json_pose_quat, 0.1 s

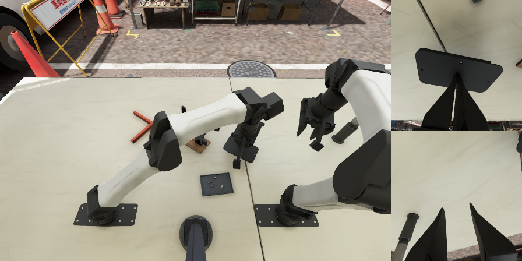R 274 -370 160, 24 -8 -97, 31 95 0, 40. L 280 -170 78, 30 -18 -94, 51 86 -1, 4. Camera -85 0 639, 62 0 -78, 0 -100 0
{"right": {"position": [0.274, -0.370, 0.160], "rotation": [0.125, 0.157, 0.979, -0.021], "gripper": 0.040}, "left": {"position": [0.280, -0.170, 0.078], "rotation": [0.170, 0.258, 0.950, -0.051], "gripper": 0.004}}

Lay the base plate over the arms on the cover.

{"left": {"position": [0.262, -0.169, 0.111], "rotation": [0.179, 0.267, 0.945, -0.063], "gripper": 0.000}}
